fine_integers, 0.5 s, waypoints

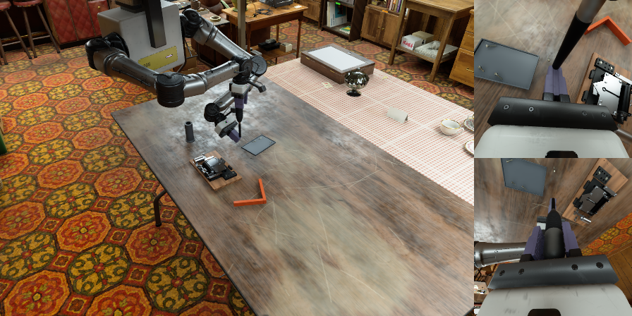R 457 130 277, -1 -1 -100, 38 -93 0, 32. L 433 125 85, 87 6 -49, 9 -100 4, 0. Base. Camera 1413 -909 1083, -54 57 -62, 74 68 -2
45674,13014,27748,30771,5994,-174,3226,43292,12456,8464,-26966,-1449,-15827,0,0,0,0

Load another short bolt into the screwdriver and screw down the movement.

45749,12836,27821,31119,3769,-138,0,43236,12437,8471,-26964,-1447,-15832,0,-12,4,1
